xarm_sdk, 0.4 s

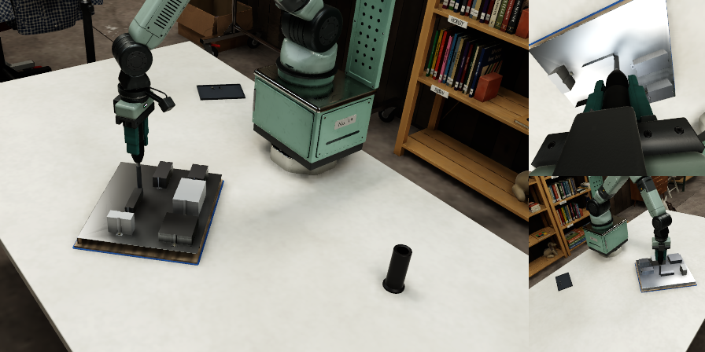R 486 -58 927, 0 0 -100, -82 -57 0, 33. Camera 1040 1033 1687, -54 -62 -57, -78 62 7
arm.set_servo_cartesian([485.6, -58.4, 927.4, 180.0, 0.1, -55.6])
arm.set_gripper_position(298)

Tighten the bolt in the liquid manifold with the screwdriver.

arm.set_servo_cartesian([484.4, -58.5, 925.8, 180.6, 0.0, -40.5])
arm.set_gripper_position(0)
